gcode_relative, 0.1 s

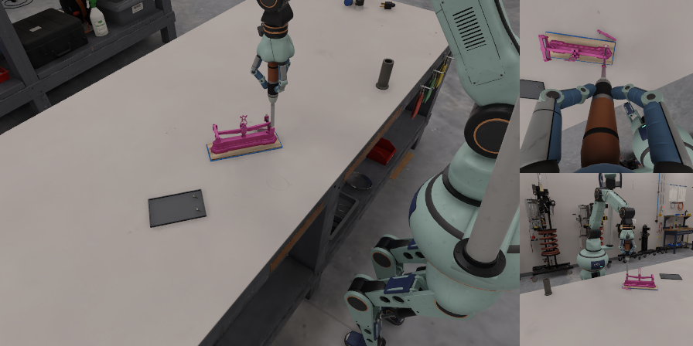R 499 35 231, -1 -1 -100, -87 -49 2, 23, tips 0 -25 144, 14 8 142, -15 7 142. Base. Camera -11 782 836, 41 -55 -73, -80 -60 -1

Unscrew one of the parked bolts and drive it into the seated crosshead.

G91 G1 X0.4 Y-0.4 Z-0.5 A0.0 B0.0 C3.8 S7.4
